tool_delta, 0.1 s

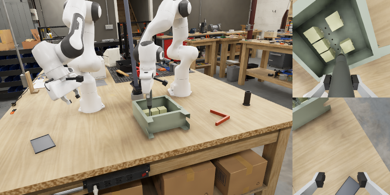R -369 332 863, 42 90 -10, -22 0 -97, 62. L -5 390 1031, -1 100 0, -16 0 -99, 37. Camera 582, -2 37 93, 100 5 0

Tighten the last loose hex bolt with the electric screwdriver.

R500500500500500500500 L501501503500500500490
